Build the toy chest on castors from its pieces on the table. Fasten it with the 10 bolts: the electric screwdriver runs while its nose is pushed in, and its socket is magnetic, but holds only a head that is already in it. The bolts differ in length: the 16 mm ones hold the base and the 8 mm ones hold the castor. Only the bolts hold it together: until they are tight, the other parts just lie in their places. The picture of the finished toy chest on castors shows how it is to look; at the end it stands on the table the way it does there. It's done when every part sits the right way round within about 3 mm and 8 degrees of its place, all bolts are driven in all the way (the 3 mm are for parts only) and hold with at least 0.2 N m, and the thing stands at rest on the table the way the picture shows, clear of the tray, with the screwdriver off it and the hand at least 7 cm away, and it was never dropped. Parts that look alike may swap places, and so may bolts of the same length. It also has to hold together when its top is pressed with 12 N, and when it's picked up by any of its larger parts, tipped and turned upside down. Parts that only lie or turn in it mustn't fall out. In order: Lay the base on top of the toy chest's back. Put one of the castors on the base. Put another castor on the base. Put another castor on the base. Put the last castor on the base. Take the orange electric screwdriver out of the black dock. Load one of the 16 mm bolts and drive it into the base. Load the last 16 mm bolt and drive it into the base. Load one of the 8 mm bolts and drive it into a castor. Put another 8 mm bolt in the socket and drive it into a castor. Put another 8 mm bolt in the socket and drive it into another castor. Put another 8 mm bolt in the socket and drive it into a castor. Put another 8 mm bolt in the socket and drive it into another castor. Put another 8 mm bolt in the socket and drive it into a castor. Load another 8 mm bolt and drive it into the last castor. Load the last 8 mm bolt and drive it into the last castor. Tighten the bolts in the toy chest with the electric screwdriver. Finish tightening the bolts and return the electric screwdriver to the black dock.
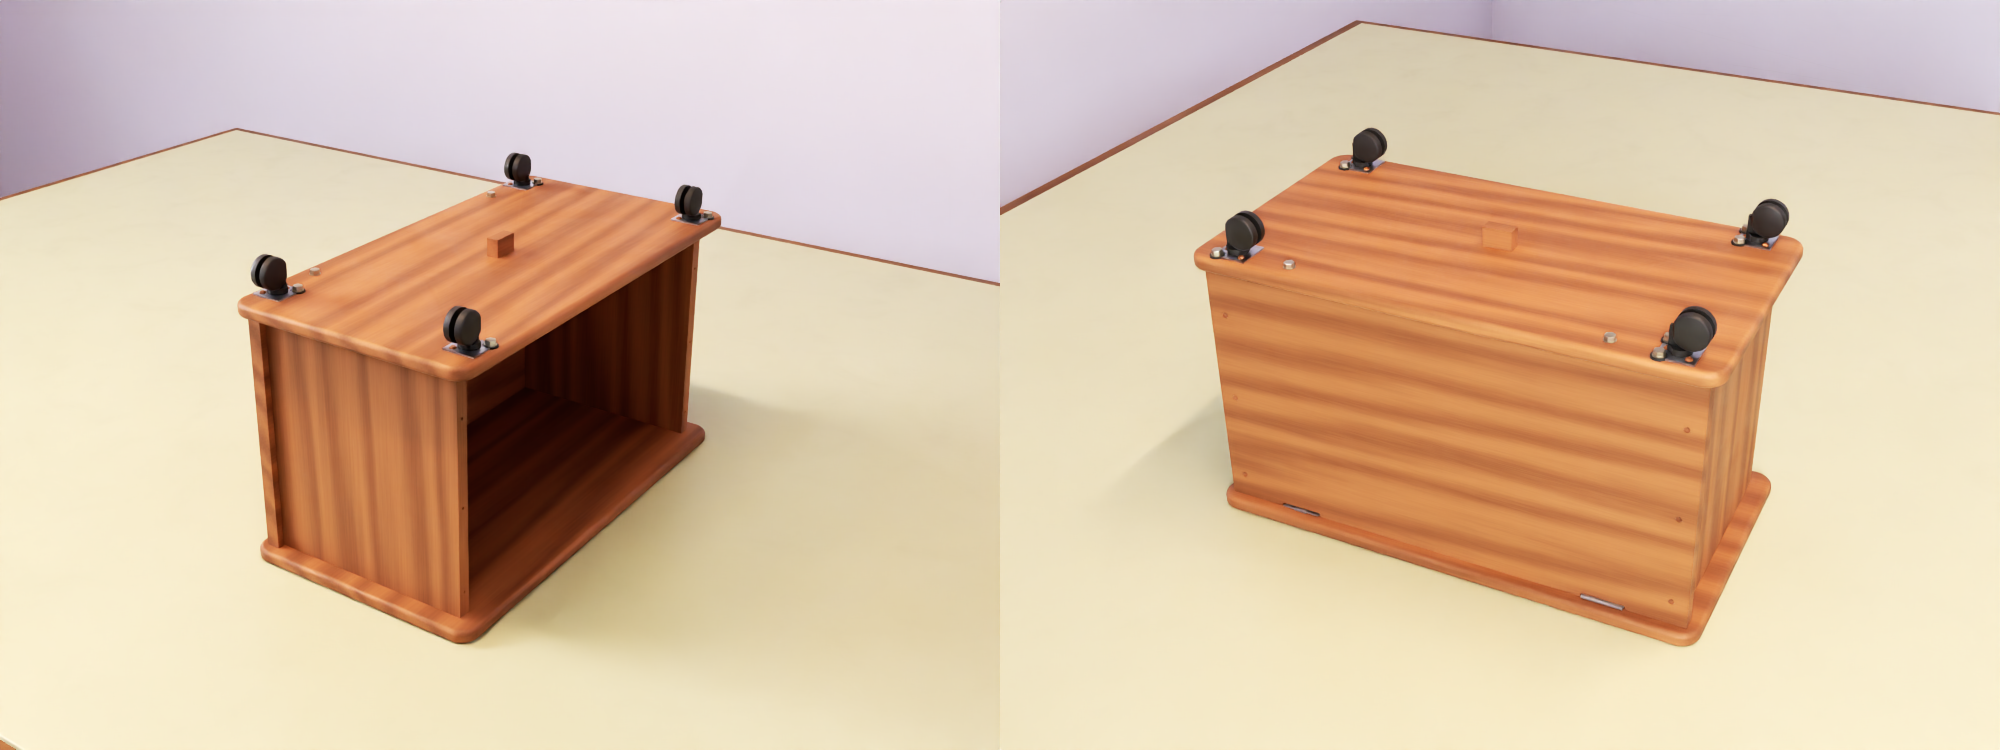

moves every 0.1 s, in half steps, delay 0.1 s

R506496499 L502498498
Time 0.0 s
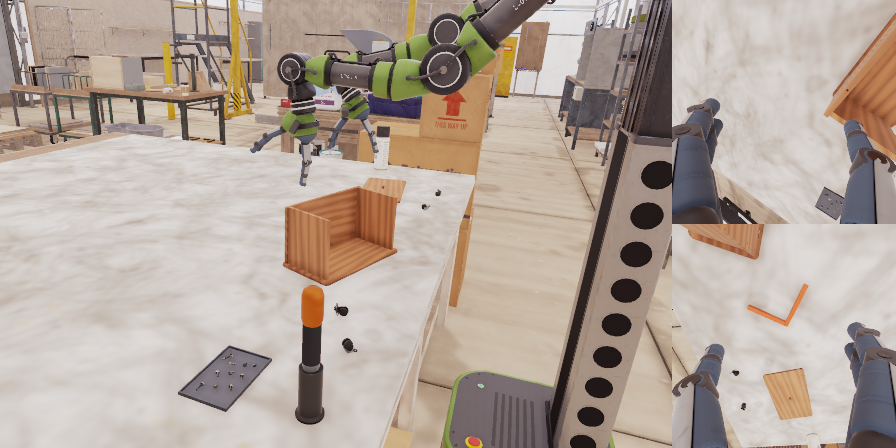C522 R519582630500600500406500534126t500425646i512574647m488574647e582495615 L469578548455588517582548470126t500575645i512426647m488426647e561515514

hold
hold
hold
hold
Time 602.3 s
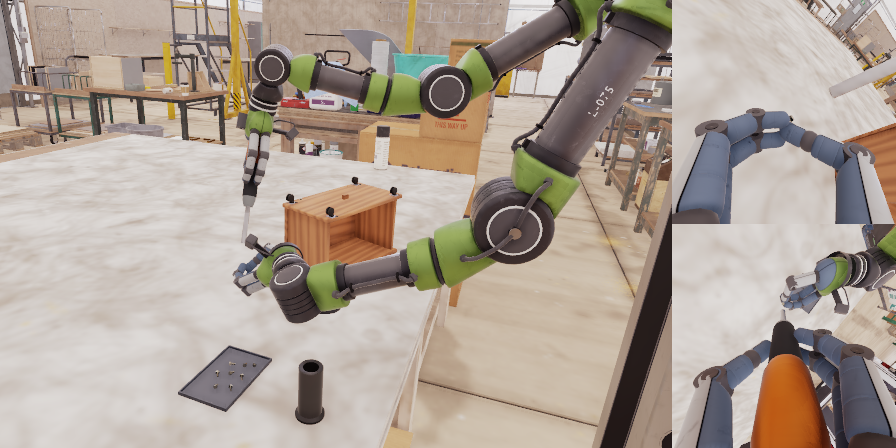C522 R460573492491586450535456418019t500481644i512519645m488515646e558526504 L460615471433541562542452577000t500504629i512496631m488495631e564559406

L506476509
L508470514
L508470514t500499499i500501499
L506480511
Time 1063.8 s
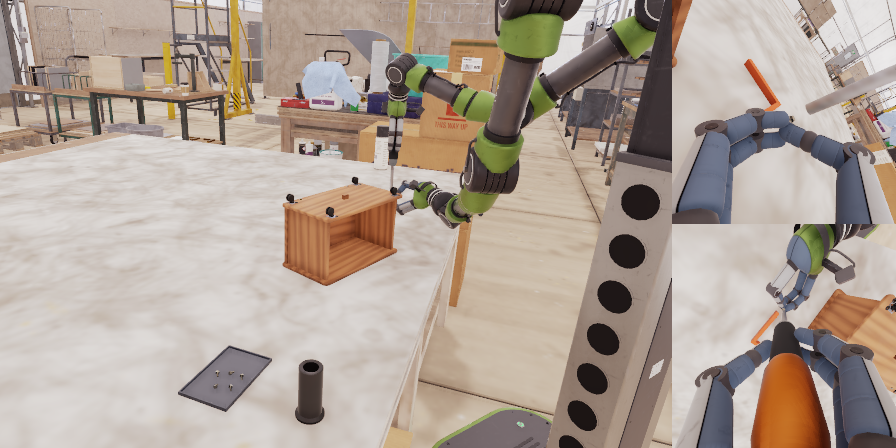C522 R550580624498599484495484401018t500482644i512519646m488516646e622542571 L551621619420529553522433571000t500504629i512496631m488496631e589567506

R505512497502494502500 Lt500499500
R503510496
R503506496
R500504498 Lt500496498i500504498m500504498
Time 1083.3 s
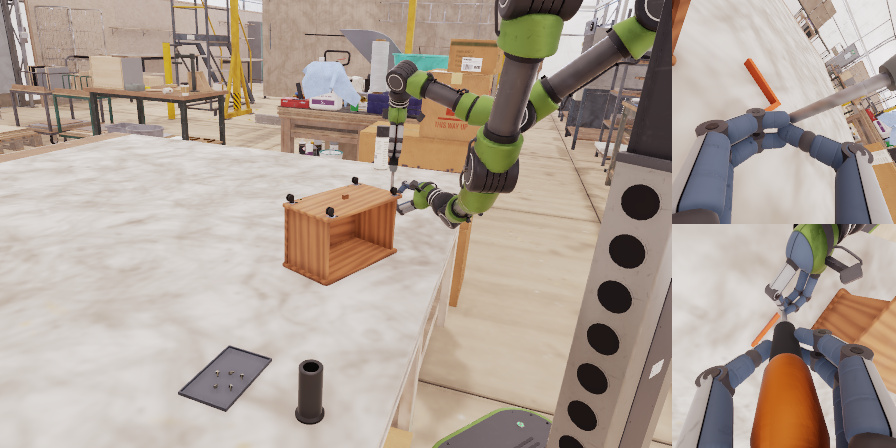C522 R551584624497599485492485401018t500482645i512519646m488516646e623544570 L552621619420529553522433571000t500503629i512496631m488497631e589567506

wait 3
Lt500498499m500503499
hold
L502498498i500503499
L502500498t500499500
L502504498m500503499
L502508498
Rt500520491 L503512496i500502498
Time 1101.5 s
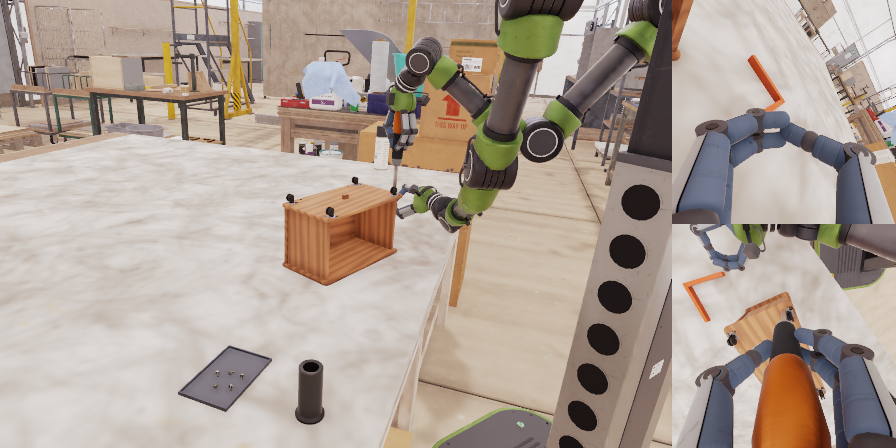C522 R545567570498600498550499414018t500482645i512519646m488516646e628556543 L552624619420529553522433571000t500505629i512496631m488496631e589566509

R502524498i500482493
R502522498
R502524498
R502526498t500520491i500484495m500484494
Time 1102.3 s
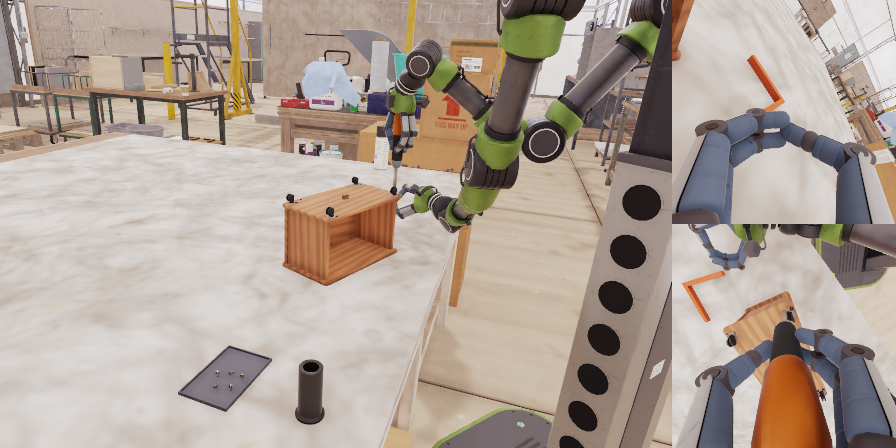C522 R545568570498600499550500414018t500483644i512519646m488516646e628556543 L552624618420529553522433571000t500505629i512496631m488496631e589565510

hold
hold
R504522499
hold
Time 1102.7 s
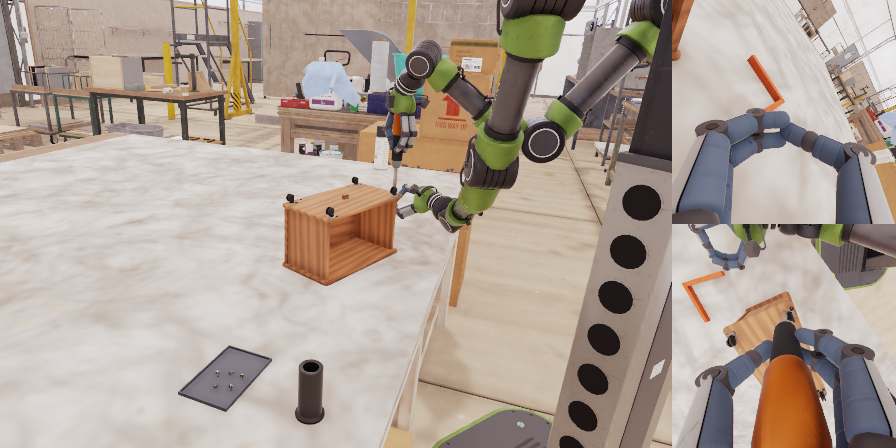C522 R545569570498600499550500414018t500483644i512519646m488516646e628556543 L552624619420529553522433571000t500505629i512496631m488496631e589566510

hold
R504524499
hold
hold
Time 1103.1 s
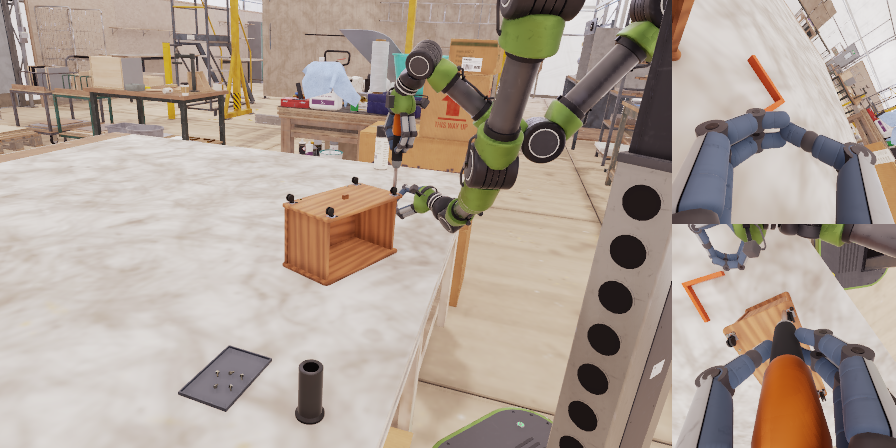C522 R545569571498600499550500414018t500483644i512519646m488516646e629556543 L552624618420529553522433571000t500505629i512496631m488496631e589566510

hold
hold
R503524496
hold
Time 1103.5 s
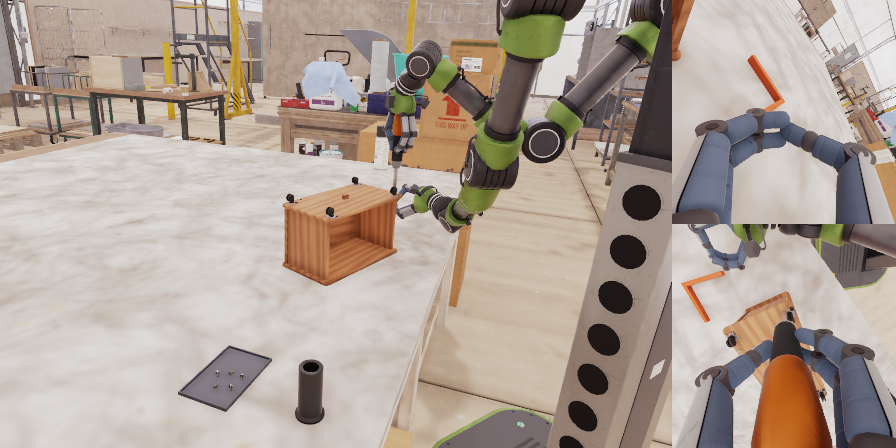C522 R545569571498600499550500414018t500483644i512519646m488516646e629556543 L552624618420529553522433571000t500505629i512496631m488496631e589566510

hold
R504524499
hold
hold
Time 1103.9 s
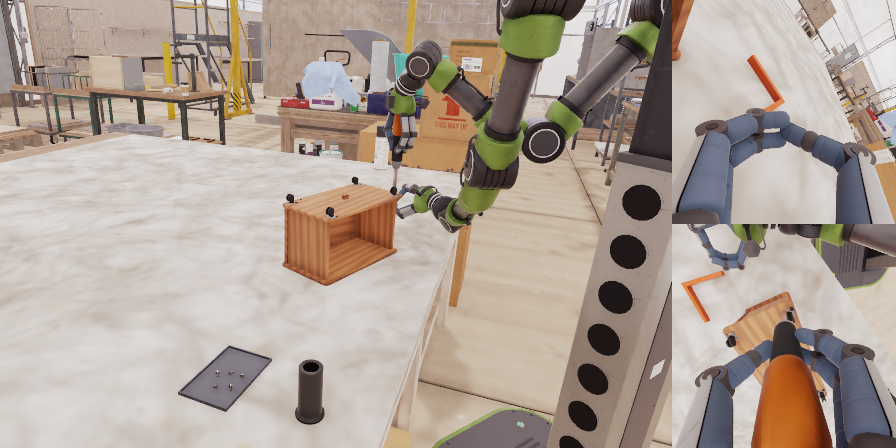C522 R545569570498600499550500414018t500483644i512519646m488516646e629556543 L552624618420529553522433571000t500505629i512496631m488496631e589566510

hold
R502524498
hold
hold
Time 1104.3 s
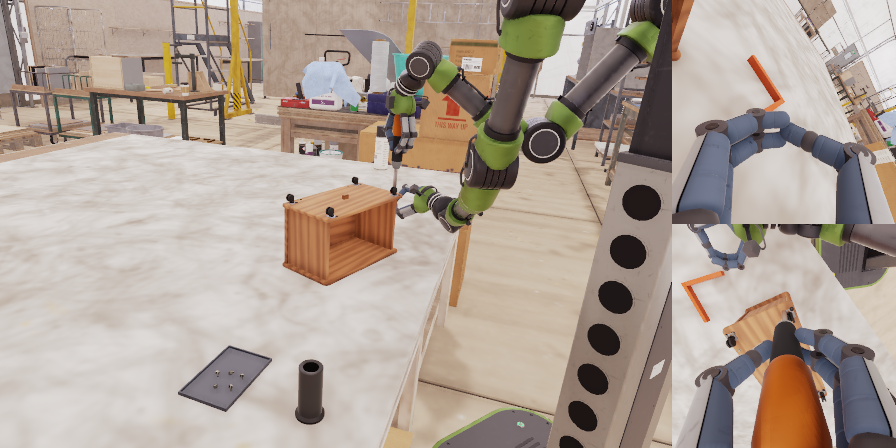C522 R545569571498600499550500414018t500483644i512519646m488516646e629556543 L552624618420529553522433571000t500505629i512496631m488496631e589566510

hold
R504524499
hold
hold
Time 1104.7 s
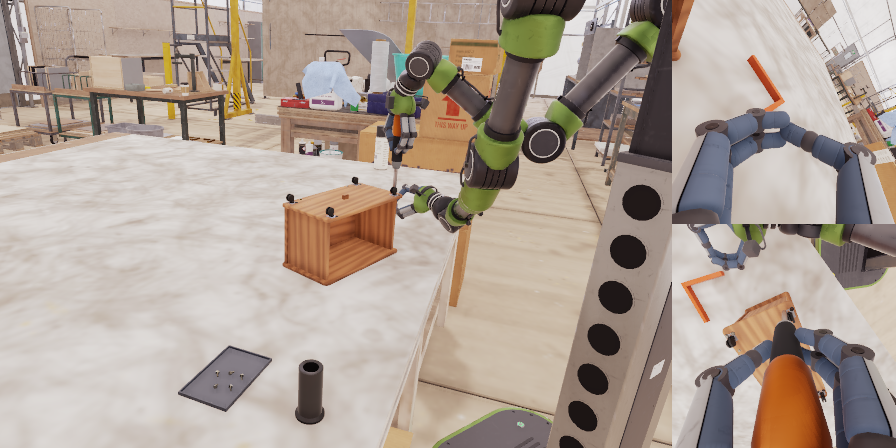C522 R545569571498600499551500414018t500483644i512519646m488517646e629556543 L552624618420529553522433571000t500505629i512496631m488496631e589566510

hold
R505524497
hold
hold
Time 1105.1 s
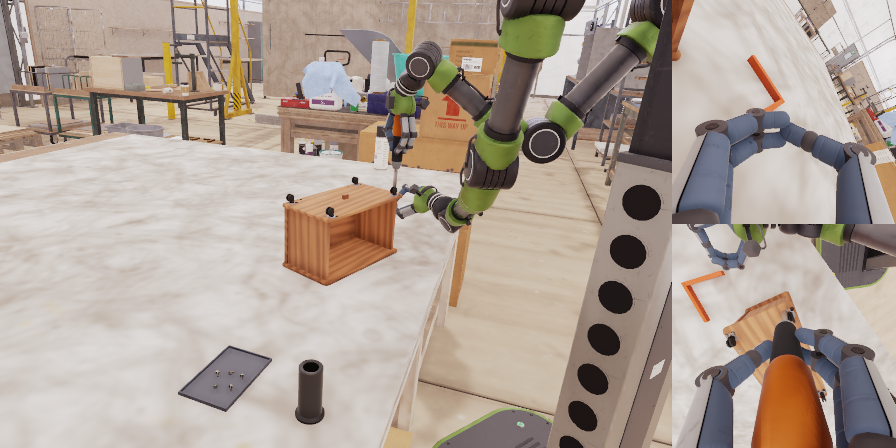C522 R545569571498600499550500414018t500483644i512520646m488517646e629556543 L552624618420529553522433571000t500505629i512496631m488496631e589566510

hold
R503508496
R502462498
R500420498i500483494
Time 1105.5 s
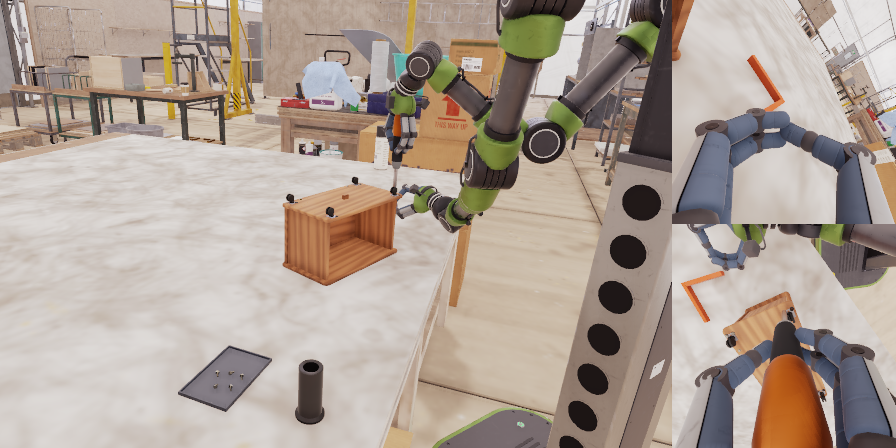C522 R545569570498600499550500414018t500482644i512520646m488517646e629556543 L552624619420529553522433571000t500505629i512496631m488496631e589566510

R496406497
R497420495
R499456496
hold
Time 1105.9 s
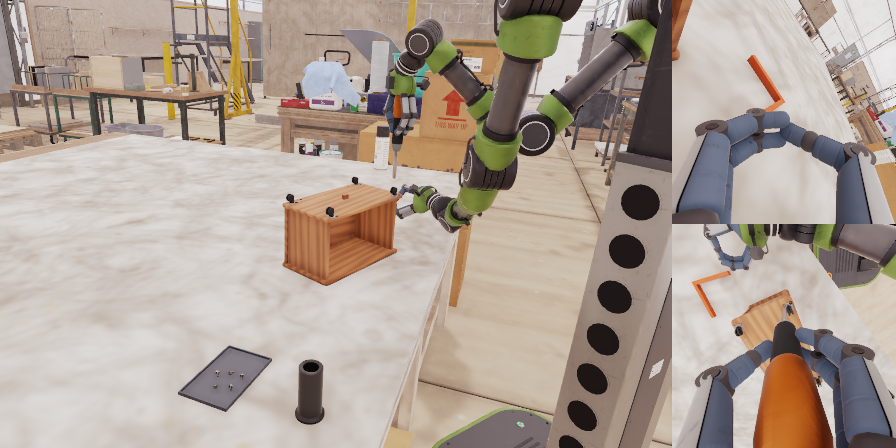C522 R544556570498600498550499414019t500483644i512520646m488517646e623552544 L552624619420529553522433571000t500505629i512496631m488496631e589566509

hold
hold
hold
hold
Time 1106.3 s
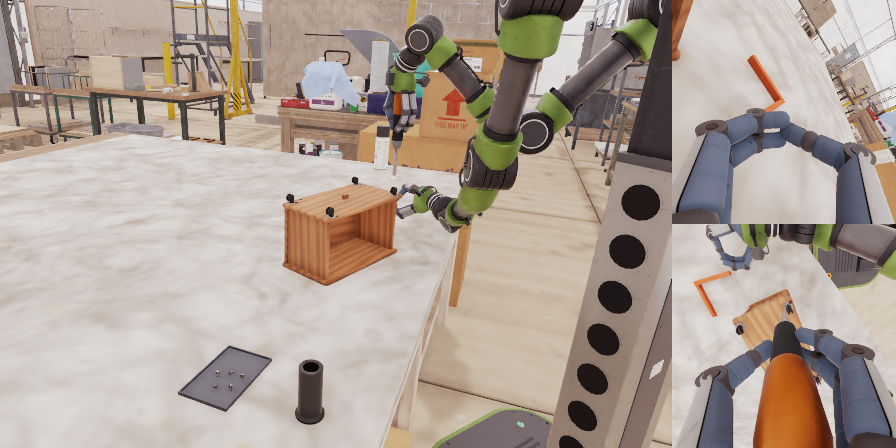C522 R544555570499600498550499414019t500483644i512520646m488517646e622551544 L552624619420529553522433571000t500505629i512496631m488496631e589566509

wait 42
Rm500483493
hold
hold
hold
hold
hold
hold
hold
hold
hold
hold
hold
hold
hold
hold
Ri500482494
hold
hold
hold
hold
hold
Ri500482493
hold
hold
hold
hold
hold
hold
hold
hold
hold
hold
hold
hold
hold
hold
hold
hold
hold
hold
hold
hold
hold
hold
hold
hold
hold
Rt500519492
hold
hold
hold
hold
hold
hold
hold
hold
hold
hold
hold
hold
hold
hold
hold
hold
hold
hold
hold
hold
hold
hold
hold
R502490498
R504484499
R526482513502506502500
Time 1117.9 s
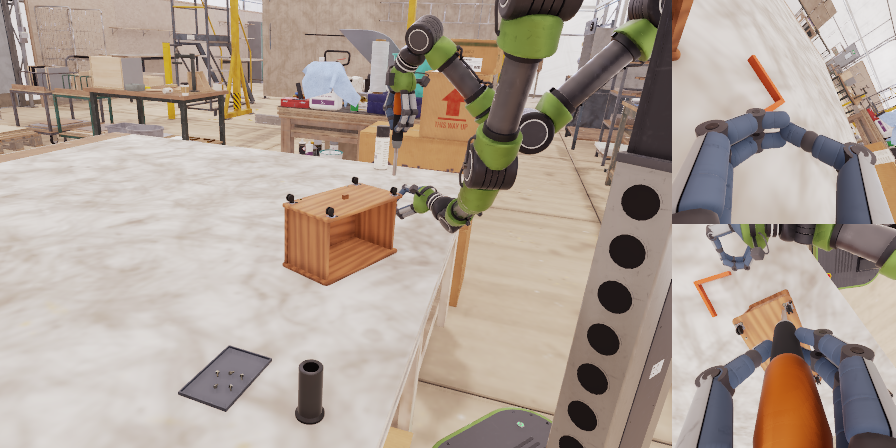C522 R544555570499600498550499414019t500482644i512520646m488517646e622551544 L552624619420529553522433571000t500505629i512496631m488496631e589566509

R556484535501514504500
R587490558503522505500 L496492501502498500500
R602492571503526507500 L487484504504496499500
R612496575505530505500 L464462509507490497500
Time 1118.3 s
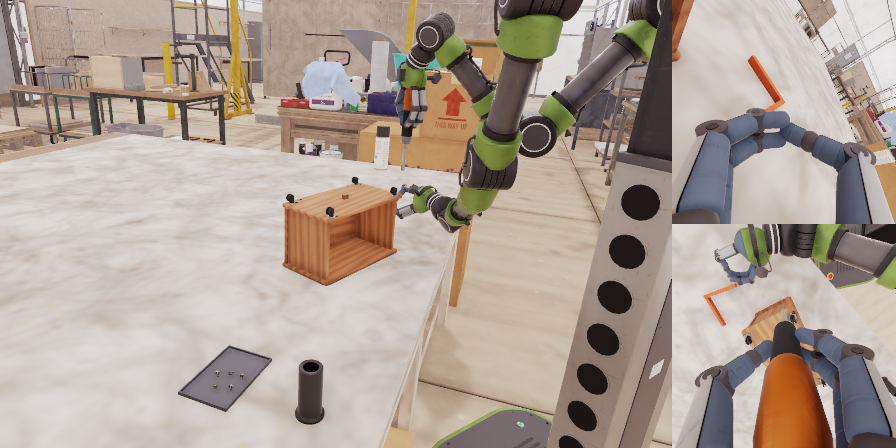C522 R553553577496600500543501410019t500482644i512520646m488517646e625553546 L551624619420529552522432570000t500505629i512496631m488496631e589566509

R617498578505532505500 L440440513511484496500
R619500578505532505500 L419422517515480495500
R619502580505532505500 L407414519517476495500
R619504580505532505500 L400408519520476494500
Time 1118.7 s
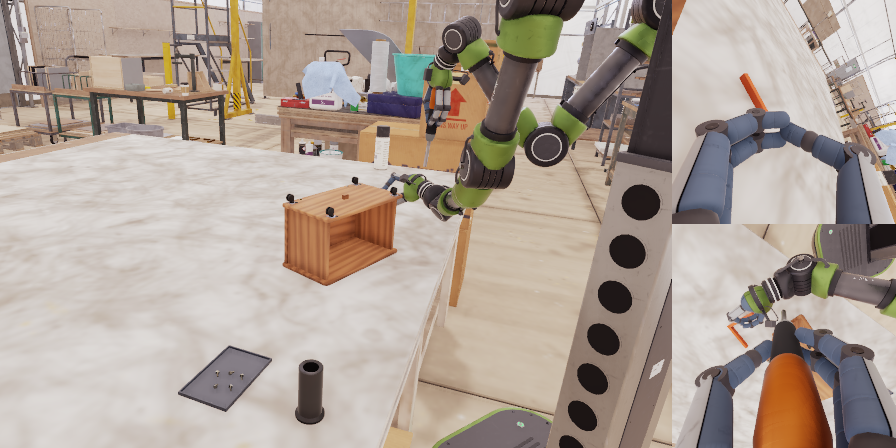C522 R573553590492600503526505404019t500482644i512520646m488517646e636560550 L541614621416528547514427567000t500505629i512496631m488496631e587566510

R617504580505532505500 L399404519520474494500
R617504578505532507500 L399402517520474494500i500499500m500499500
R614500575505532507500 L400404513520474494500t500501500
R615500577505532505500 L399408507518474493500t500506500i500494500m500495500
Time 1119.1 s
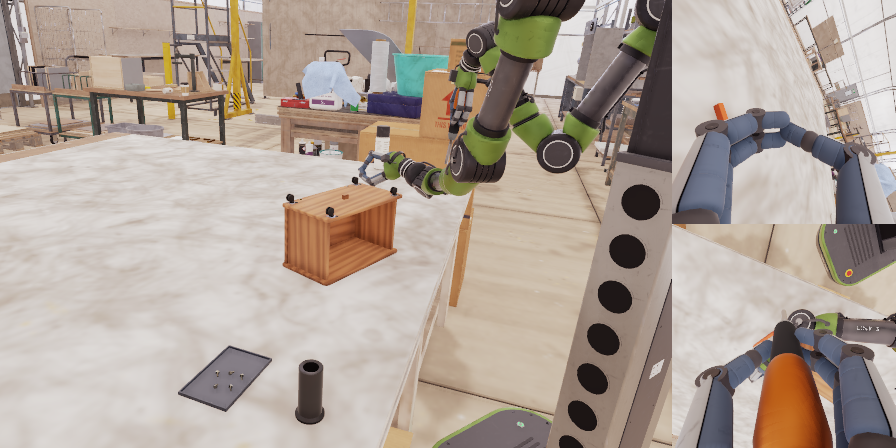C522 R593554604489599507507508401019t500482644i512520646m488517646e648564553 L523598625411527537501420560000t500505629i512496631m488496631e583564514

R615500579505532505500 L398408501518474491500t500502500i500498500m500499499
R617500582505532505500 L395410496518472491500t500505500i500495500m500495500
R618496584505532505500 L396412492518472491500t500501500i500498500m500498500
R615496579505530505500 L395414486518474493500t500503500i500497500m500496500
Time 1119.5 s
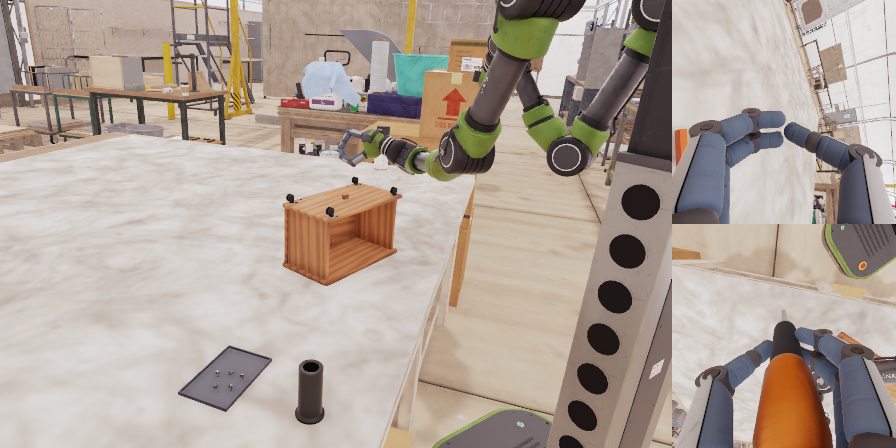C522 R613554618487598512488510401018t500482644i512520646m488517646e657567555 L505583626408528526488414550000t500509629i512492631m488492631e578560520

R610498574505528505500 L396418478518474491500m500498500
R589500558503524505500m500484493 L397422466516474491500t500502500i500498500m500498500
R563500541504518503500 L397422455516474491500
R535498521 L392426446516476491500t500501500i500498500m500499500
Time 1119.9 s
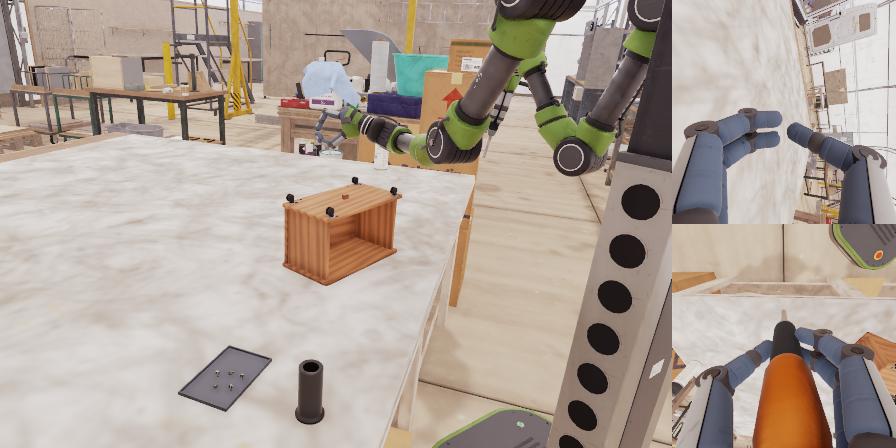C522 R630554630486598516472511405018t500482644i512520646m488516646e664568558 L487570622406531514476411539005t500512629i512490631m488489631e572556525

L389428442516476491500t500502500m500499500
R504496501 L386432439514476491500t500501500m500499500
L386436435514478491500t500501500i500499500m500498500
L389440432514478491500m500499500
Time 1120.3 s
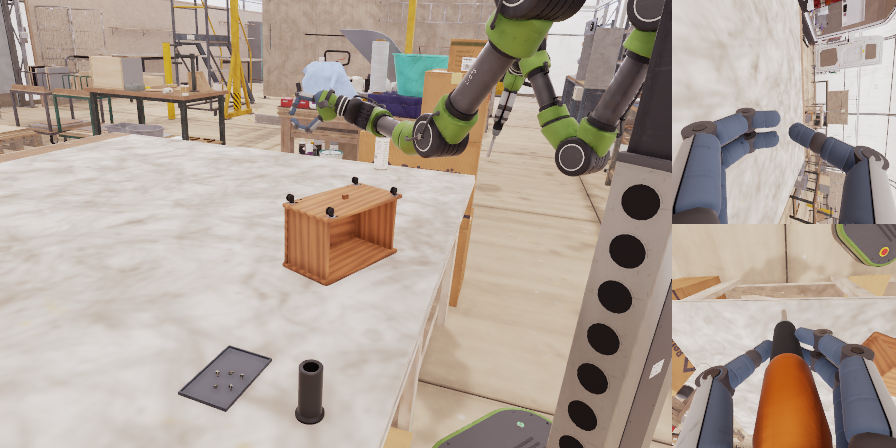C522 R633554632486598517469512406018t500482644i512520646m488516646e666568558 L468558613407536504466410527007t500513630i512488631m488488631e564553527

R503496496500502500500 L394442426514478491500t500501500i500499500m500499500
L400444419514478489500
L403446412512480488500t500501500i500499500m500499500
L405448404512480488500t500501500
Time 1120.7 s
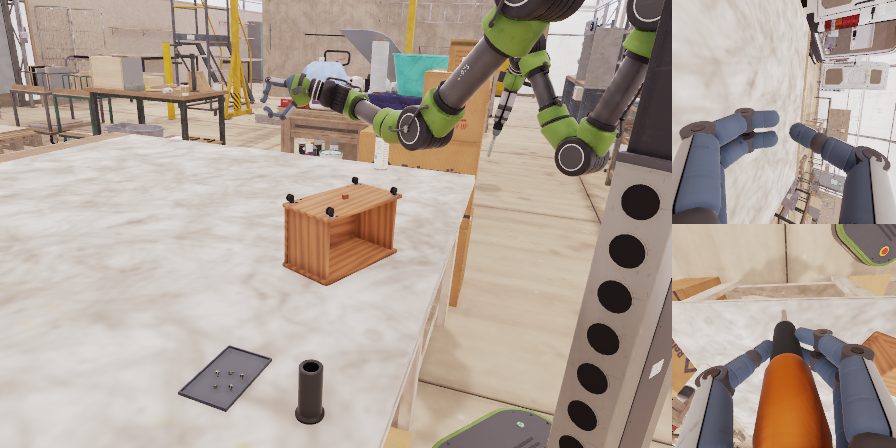C522 R633554632486598517469512406018t500482644i512520646m488516646e666568558 L449549601409542495458411514009t500514630i512487631m488487631e555549528

L408454399512480488500t500501500i500499500m500499500
R500496498 L412460395512480488500t500501500
L414466396511482488500t500501500i500499500m500499500
L421470391511482488500
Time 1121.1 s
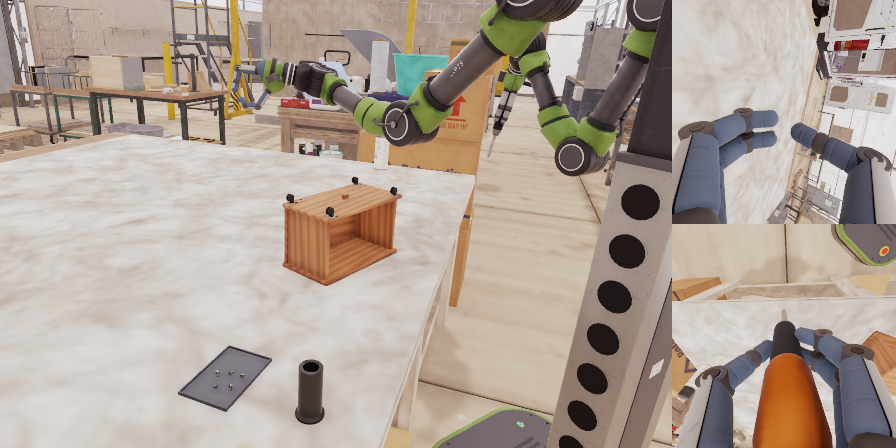C522 R633554632486598517469512406018t500482644i512520646m488516646e666568558 L433541584414549488450413503011t500515630i512486631m488486631e546546526

L424474385511482488500t500501500i500499500m500498500
L428480380511482488500i500499500
L426486378511484488500t500501500i500499500
L429494374509484487500t500501500i500499500
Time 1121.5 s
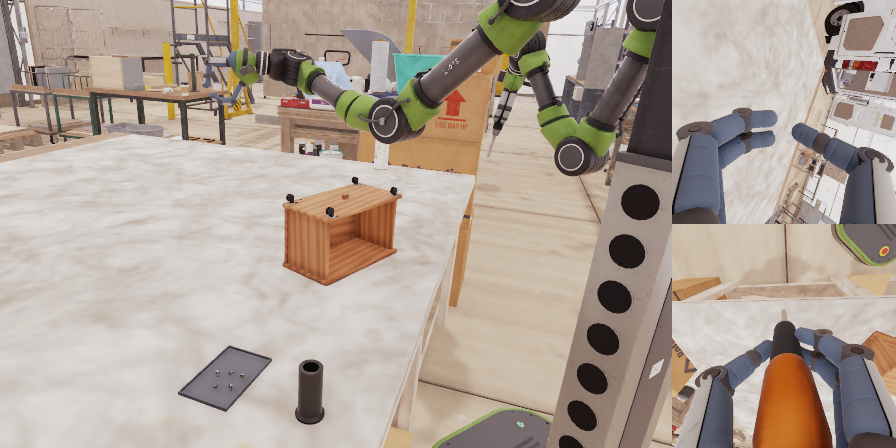C522 R633554632487598517469512406018t500482644i512520646m488516646e665568559 L420538565419557483444418492014t500516630i512485631m488485631e538544521

L435500371509486485500t500501500i500498500m500499500
L444510369509486485500t500501500
L453518367509486485500t500501500
L461524364507488485500t500501500m500499500
